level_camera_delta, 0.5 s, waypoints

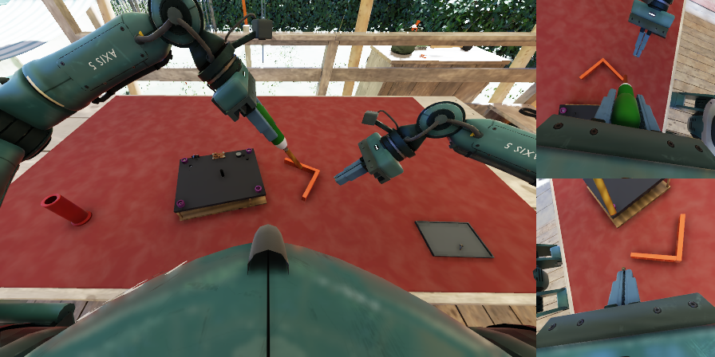R 187 349 293, -61 79 0, 15 12 98, 2. L 3 215 315, 58 82 -1, 6 -6 -100, 34. Base. Head 0 50. Camera 475, 0 77 64, 100 0 0

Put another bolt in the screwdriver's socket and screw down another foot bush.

R419496521514484517498 L500499499501500499467 B500500500 E500500
